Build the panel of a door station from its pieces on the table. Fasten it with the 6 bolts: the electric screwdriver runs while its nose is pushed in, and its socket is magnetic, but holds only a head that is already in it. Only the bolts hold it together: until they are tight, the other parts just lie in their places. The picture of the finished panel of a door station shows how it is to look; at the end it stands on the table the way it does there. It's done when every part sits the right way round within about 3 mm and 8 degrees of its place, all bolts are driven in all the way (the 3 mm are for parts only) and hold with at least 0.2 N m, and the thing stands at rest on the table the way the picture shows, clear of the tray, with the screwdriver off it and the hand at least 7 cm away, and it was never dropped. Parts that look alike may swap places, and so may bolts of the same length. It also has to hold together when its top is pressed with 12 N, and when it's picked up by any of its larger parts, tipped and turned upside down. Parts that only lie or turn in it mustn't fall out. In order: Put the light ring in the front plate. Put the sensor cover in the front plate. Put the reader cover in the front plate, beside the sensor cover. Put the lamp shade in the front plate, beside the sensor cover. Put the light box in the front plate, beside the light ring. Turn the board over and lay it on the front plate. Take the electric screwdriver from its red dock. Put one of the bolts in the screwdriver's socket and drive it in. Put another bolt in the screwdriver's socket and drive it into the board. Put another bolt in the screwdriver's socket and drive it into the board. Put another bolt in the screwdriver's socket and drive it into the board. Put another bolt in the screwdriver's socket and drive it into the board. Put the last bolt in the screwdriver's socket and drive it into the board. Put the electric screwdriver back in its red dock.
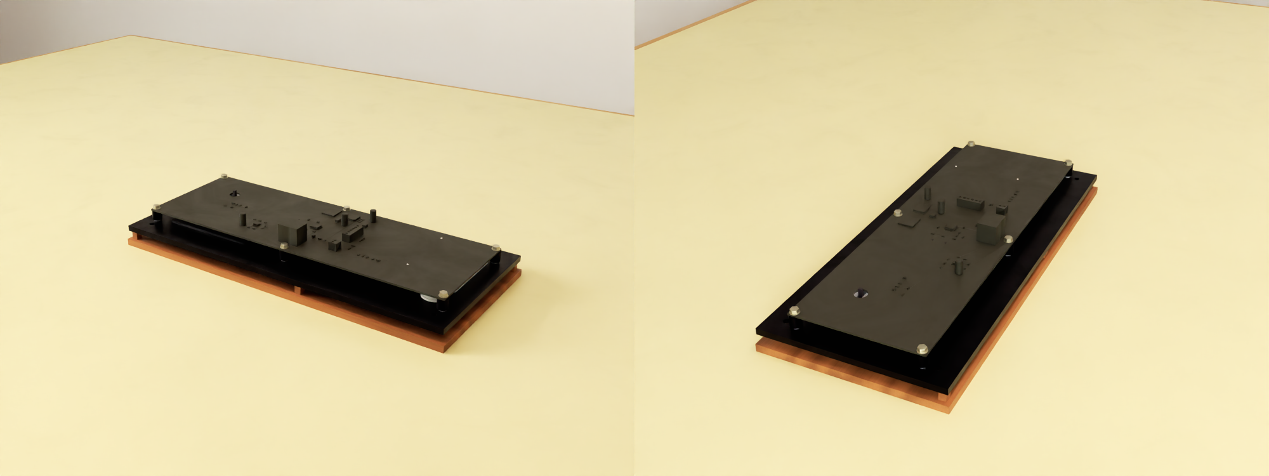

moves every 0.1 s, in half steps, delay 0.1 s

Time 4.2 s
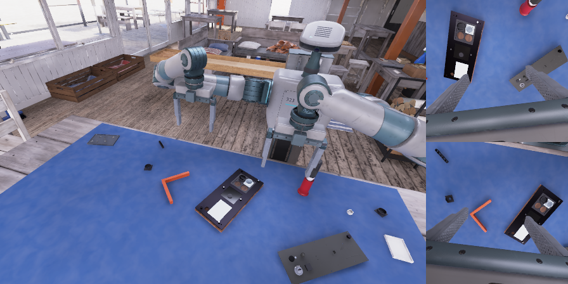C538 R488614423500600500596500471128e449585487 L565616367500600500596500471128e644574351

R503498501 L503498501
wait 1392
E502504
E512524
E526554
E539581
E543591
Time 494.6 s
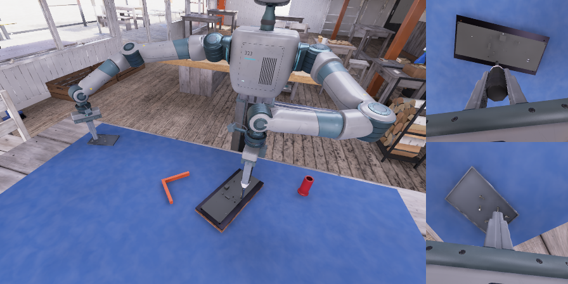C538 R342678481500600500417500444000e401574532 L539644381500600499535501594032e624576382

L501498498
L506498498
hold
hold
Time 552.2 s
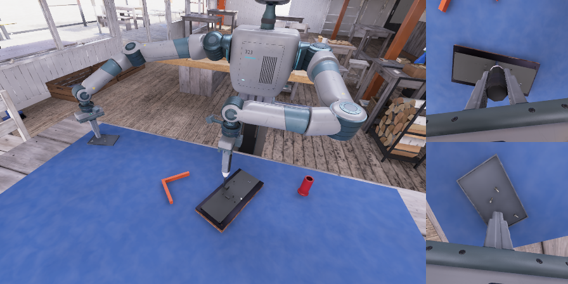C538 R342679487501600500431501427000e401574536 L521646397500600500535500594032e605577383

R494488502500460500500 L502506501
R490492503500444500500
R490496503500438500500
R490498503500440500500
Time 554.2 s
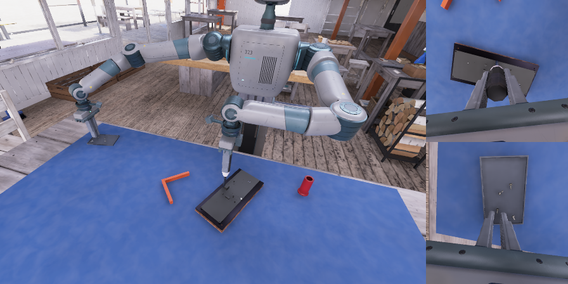C538 R339678488501600501479501402014e401575535 L521645396500600500530500595032e605577383

L501488504
hold
hold
hold
hold
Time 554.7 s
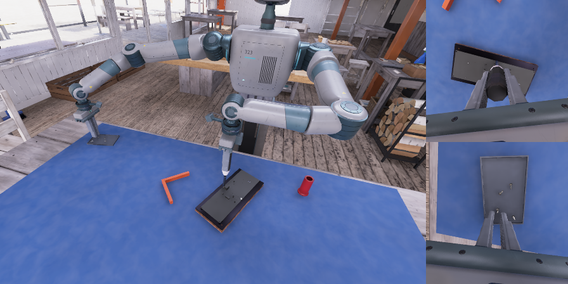C538 R339678488501600501479501402014e401575535 L521644397500600500531500595032e605576383

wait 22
R502500501499496502500 L502484501
R502504499499490502500 L502464501500504500500
R501510502498488501500 L487444506500506500500
R502512501500490500500 L465432515500508500500
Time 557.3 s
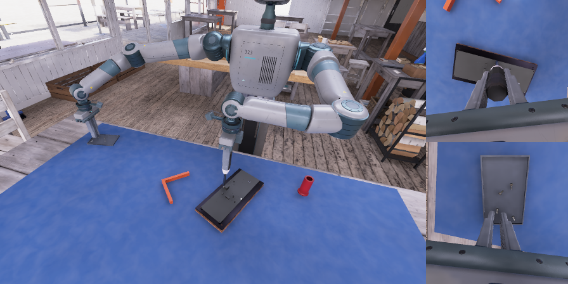C538 R339679488500600500483500401014e402576535 L521639397500600500532500595032e605573383

R501512502 L437436526500506500500
R502512501 L416446534
R502508501 L405458539498502501500
R504504501500500500497 L400462541
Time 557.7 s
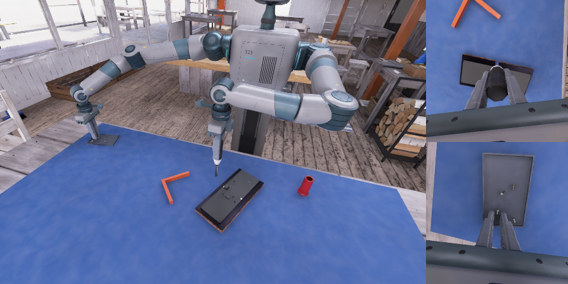C538 R339681488501600500485500401014e402577533 L508630402500600500535500594032e591568385

R502498501500500500496 L404464542
L412468540
R502498501500500500497 L425472534
L439476527
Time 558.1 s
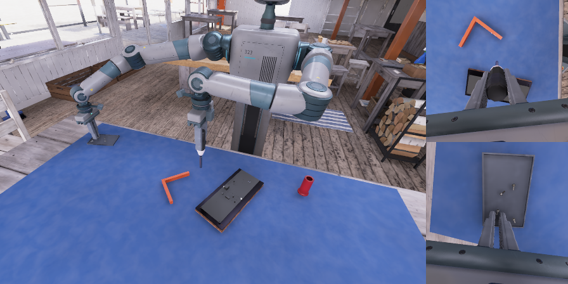C538 R339681488501600500485500401004e402577533 L491625408500600500535500594032e575564391

R502498501500500500497 L456482520
L472488513
L486492509
hold
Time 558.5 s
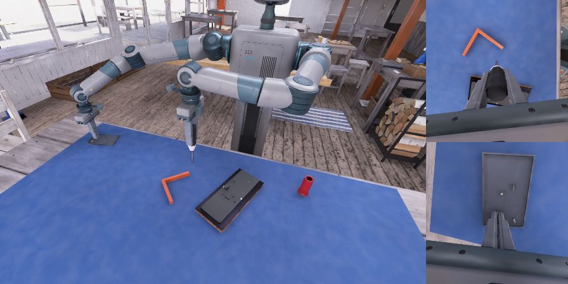C538 R339681488501600500485500401001e402577533 L485623411500600500535500594032e569562394

hold
R504498501500500500509
R504492501
R504482501
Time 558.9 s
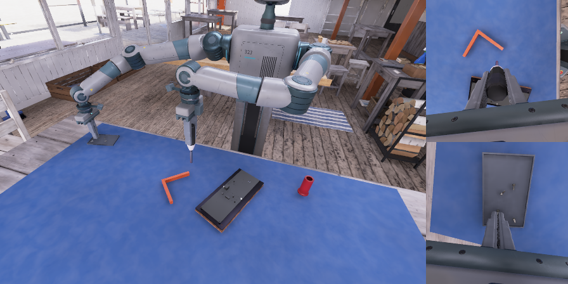C538 R339681488501600500485501401002e402577533 L485623411500600500535501594032e568562395

R502476501498500501509
R502474501
R504482501
R502488501
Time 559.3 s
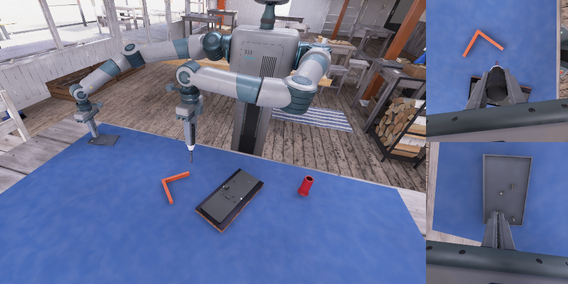C538 R339678488501600500485500401002e402575535 L485623411500600500535501594032e568562395

hold
hold
L502496501
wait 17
R508486500
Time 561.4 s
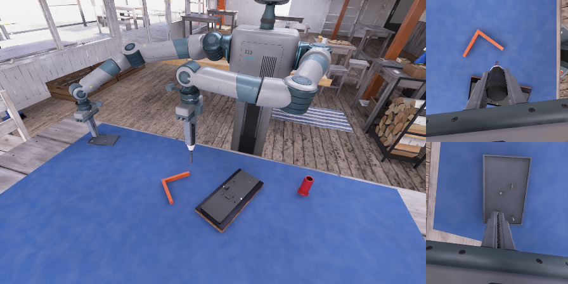C538 R339678488501600500485500401002e401575535 L485623411500600500535501594032e568562395

R515468495499500498500
R539456484495502491500
R571460466490504480500
R600472451487508471500
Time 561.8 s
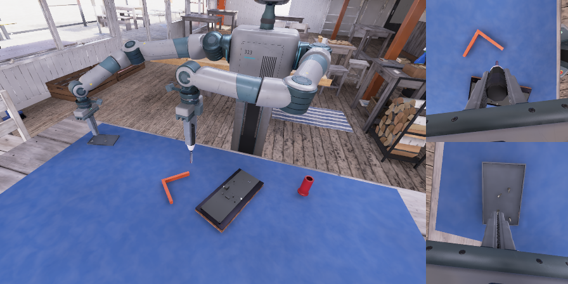C538 R344672485505600497484498401002e401571538 L485623411500600500535501594032e568562395

R616484441483508465500
R621488438482508462500
R624488439482508462500
R623486437484508461500
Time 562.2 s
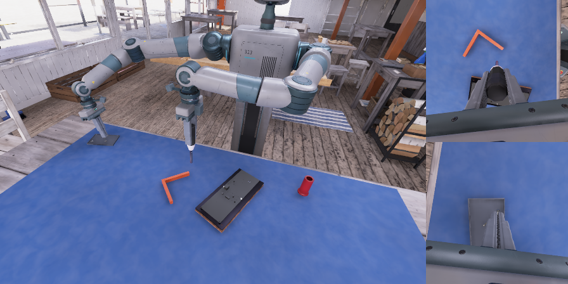C538 R364670475525596487478493403002e401570540 L485623411500600500535501594032e568562395

R625486437484508461500
R625486437484508461500e498512486
R625488437484508461500
R623488437484506461500
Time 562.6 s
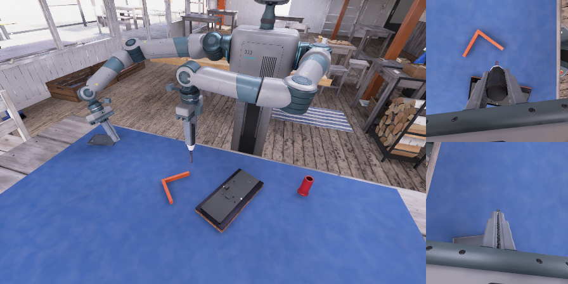C538 R385669464544587477472490405002e401571540 L485623411500600500535501594032e568563395

R624488439486506460500
R624486439486506460500
R623486437486506460500
R621484438486506460500
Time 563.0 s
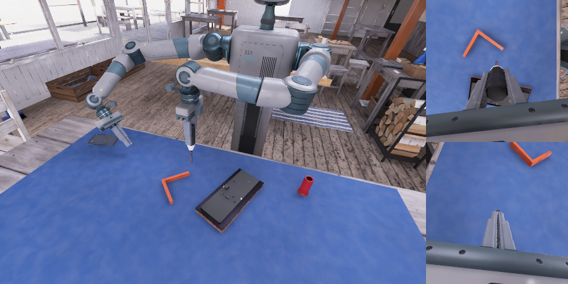C538 R406667453562572469466489407002e402575537 L485623411500600500535501594032e568562395

R619484438486506460500
R617484439488506462500
R618484441488506462500e505544469
R618482441488504462500
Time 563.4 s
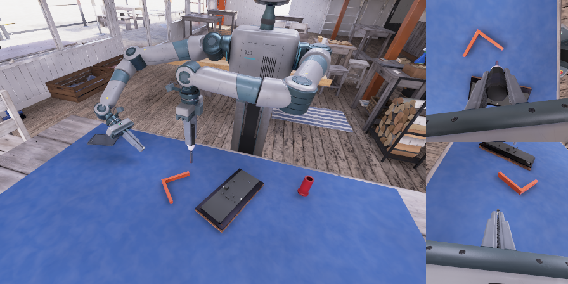C538 R426665442575554462460491409002e402581534 L485623411500600500535501594032e568563395

R618482441486504460500
R615482440488504460500
R616482441488504460500
R616480441488504462500
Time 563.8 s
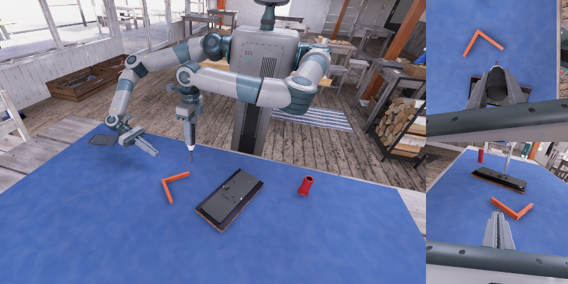C538 R445662431585532457457494410002e404591528 L485623411500600500535501594032e568563395

R616482441488502462500
R610482443489502464500e530574453
R605484447490502467500
R592486453492502473500
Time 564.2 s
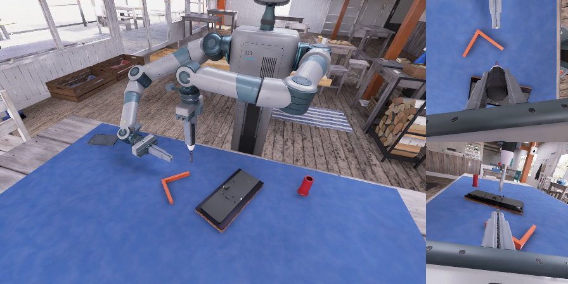C538 R464659421589510455455498411002e409603521 L485623411500600500535501594032e568563395

R582490460494500481500
R572492468496500489500
R566494469498500494500
R555496475
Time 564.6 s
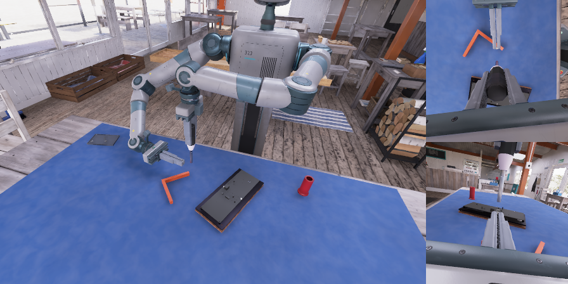C538 R477658414589500455455500411002e413611516 L485623411500600500535501594032e568563395

R542498481
R528498487500500500500
hold
hold
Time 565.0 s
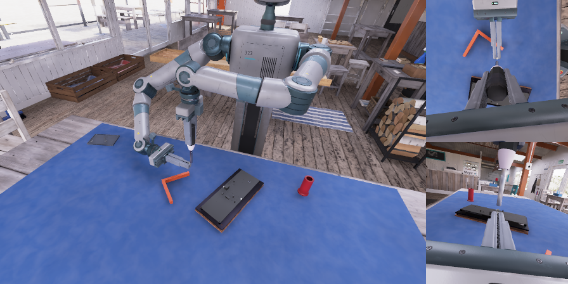C538 R483658411589500455455500411002e415613514 L485623411500600500535501594032e568563395

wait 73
R504496501
R508496500
R515494495
R517494495
R515494495e500500487
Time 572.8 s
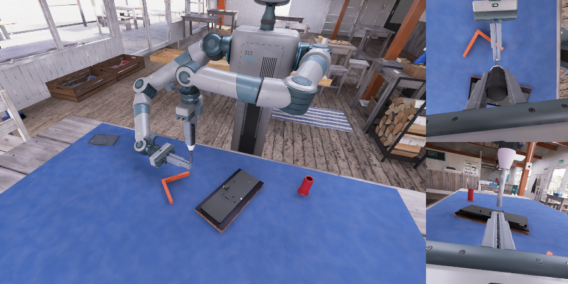C538 R484658411589500455455500411002e415613514 L485623411500600500535501594032e568563395

R511492496
R508486498
R506486500
R502486501
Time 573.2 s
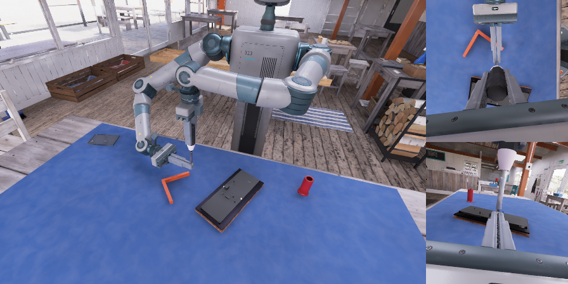C538 R486657410589500455455500411002e414612513 L485623411500600500535501594032e568563395

R502486501
R501486502499500498509
R502492501
R502496501
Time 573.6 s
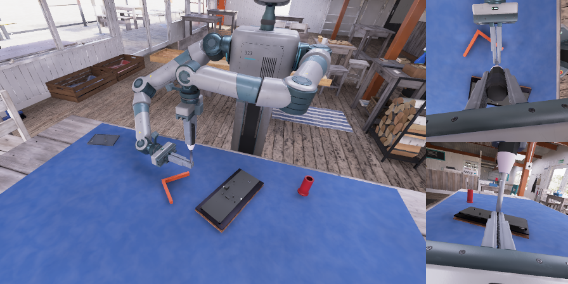C538 R486656410589500455455500411003e414612513 L485623411499600500535501594032e568562395

R501500502
R501504502
R499504502
R497500505
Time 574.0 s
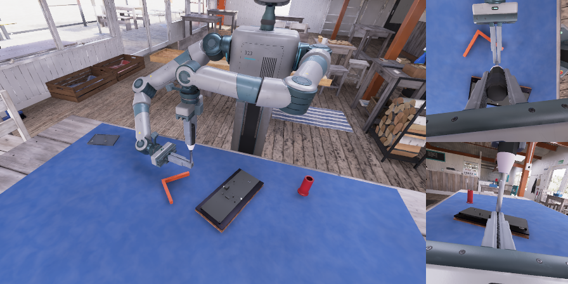C538 R485656410589499455455500411003e414613513 L485623411500600500535501594032e568563395

R497496505
R499492504
R502490501
R502488501
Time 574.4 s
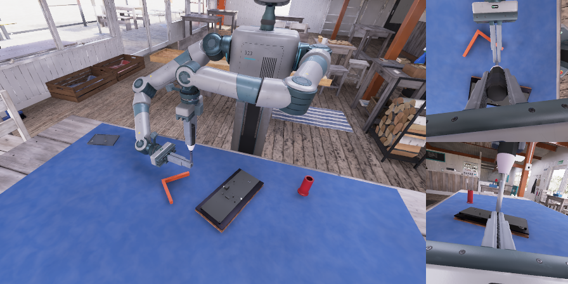C538 R485656411589500454454500411003e414612514 L485623411499600500535500594032e568563395

R504488501
R504488501
R504488501
hold
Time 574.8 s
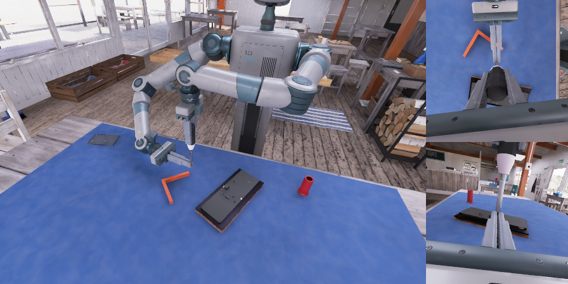C538 R485655410589500454454501411003e414611514 L485623411500600500535500594032e568562395

R502490501
R502490501
R502492501
R502490501
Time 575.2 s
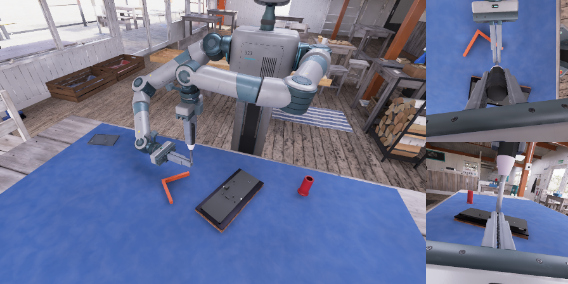C538 R485654410589500454454500411003e413611514 L485623411500600500535500594032e568562395

hold
R502492501
hold
hold
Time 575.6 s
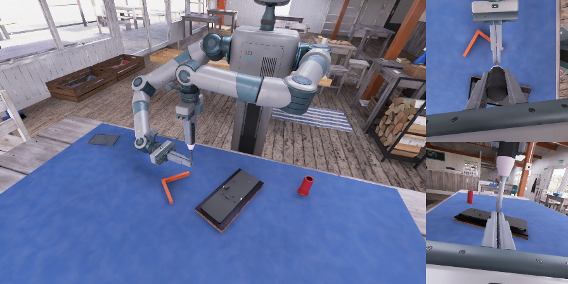C538 R485654410589500455455500411003e413611514 L485622411499600499535501594032e568562395

hold
hold
hold
hold
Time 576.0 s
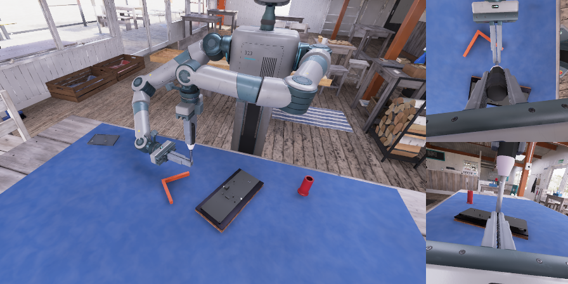C538 R485654410589501454454500411003e413611514 L485622411500600500534500594032e568562395

hold
hold
L502504501500500500490
L502502501500500500490
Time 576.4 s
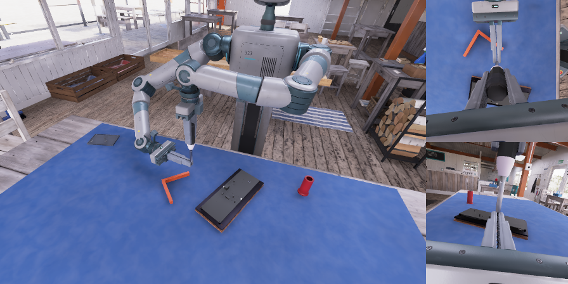C538 R485654410589500455455500411003e413611514 L485622411499600500535501594032e568562395

L503502503500500500490
L504502501500500500490
hold
hold
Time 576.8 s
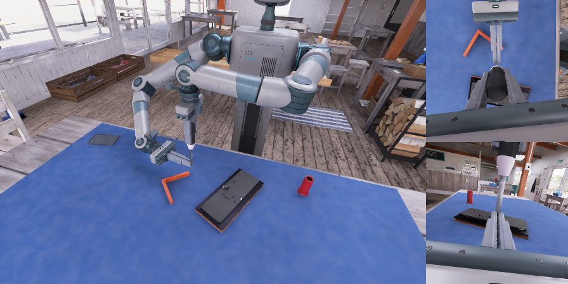C538 R485654410589500455455500411003e413611514 L485622411500600500535500594032e568562395

hold
hold
R502494501
hold
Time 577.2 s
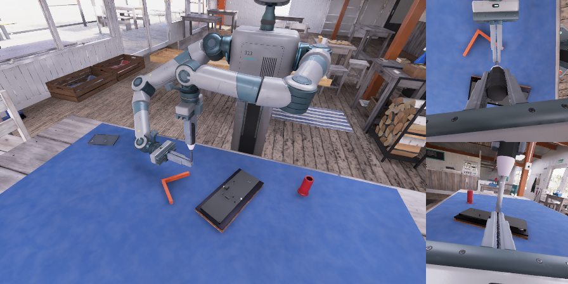C538 R485654410589500454454500411003e413611514 L485622411500600500534500594032e568562395

hold
hold
hold
hold
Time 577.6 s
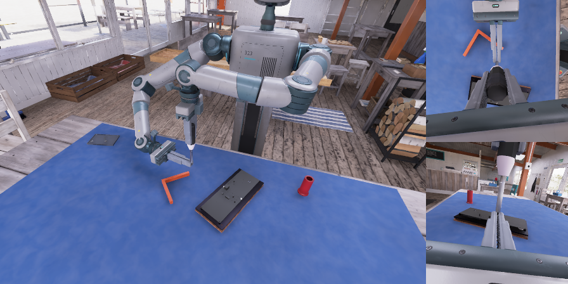C538 R485654410589501454454500411003e413611514 L485622411500600500534500594032e568562395

hold
hold
hold
hold
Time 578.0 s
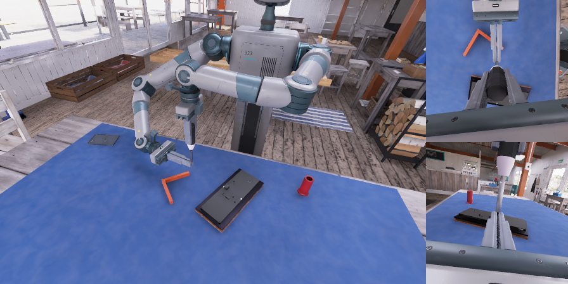C538 R485654410589500454454500411003e413611514 L485622411500600500534500594032e568562395

hold
hold
hold
R502498501
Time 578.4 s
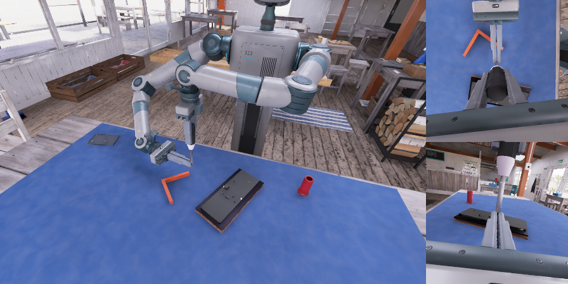C538 R485654410589500454454500411003e413611514 L485622411500600500534500594032e568562395

R503502503500498500514
R502504501500498500511
hold
hold
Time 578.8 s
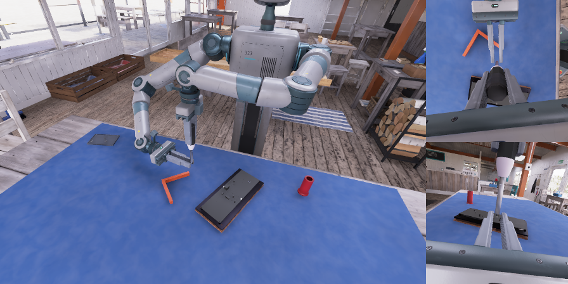C538 R485654410589500455455500411014e414611514 L485623411500600500535500594032e568563395

hold
hold
hold
R501502504
R497506505
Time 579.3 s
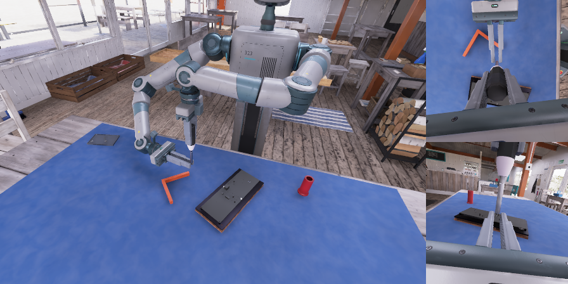C538 R485655410589500455455500411014e414611514 L485623411500600500535500594032e568563395

R486504510 L517498501
R475502514498502501497 L538502501
R464500519499502504509 L567506500
R461500522501500510497 L592510499
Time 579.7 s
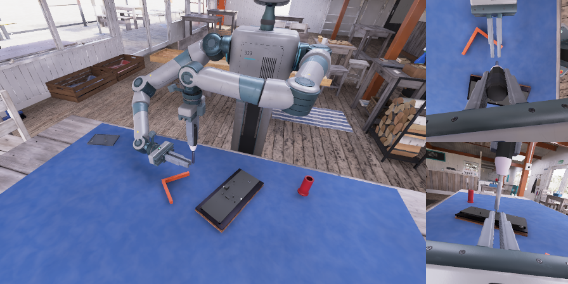C538 R481656412589500454454500411013e413611515 L490624411499600499535501594032e573563392

R445504532502500520497 L612512497
R427508541505498530497e468436526 L620514497
R407510552505498536497 L624514495
R394510556506498540500 L624514495
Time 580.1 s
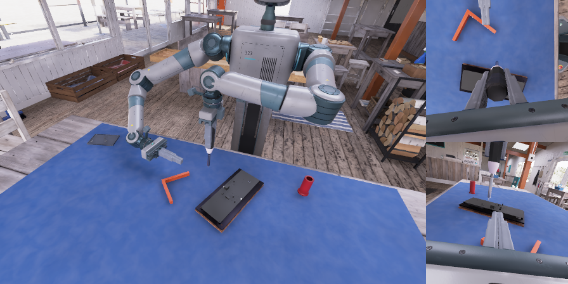C538 R469657418588515455455495411004e408601521 L509627410499600499535501594032e590566385

R389512561507496542497 L624514495
R387510562507496544500 L624516495
R389510561507494544500 L623516498
R387510562507494544500 L623516498
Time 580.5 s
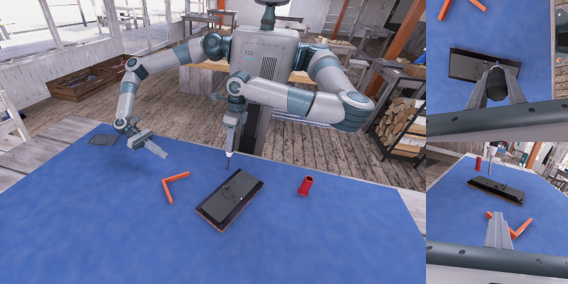C538 R449660429582538458459488410000e404588529 L530630409499600499535501594032e610569382

R387510560507492544500 L623514498
R385510562509492543500 L623514498
R383510563509492543500 L618514497
R383508563509492543500 L610514496
